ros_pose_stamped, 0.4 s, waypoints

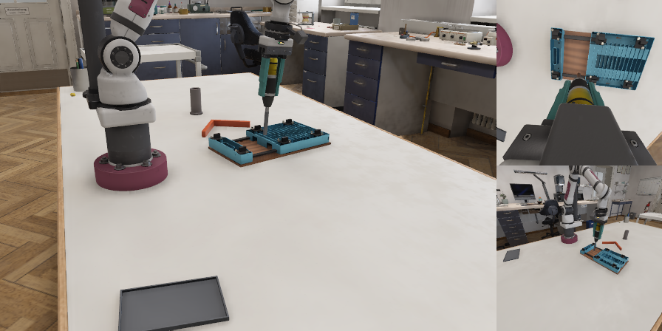R 371 19 935, -12 6 -99, 97 22 -10, 33. Camera -106 -1009 1186, 35 86 -38, 93 -38 0
pose: {position: {x: 0.3709, y: 0.0186, z: 0.9345}, orientation: {x: -0.626, y: -0.777, z: 0.015, w: 0.065}}
gripper: {position: 0.0334}

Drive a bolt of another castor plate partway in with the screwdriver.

pose: {position: {x: 0.3989, y: 0.0234, z: 0.9358}, orientation: {x: -0.624, y: -0.779, z: -0.032, w: 0.042}}
gripper: {position: 0.0008}
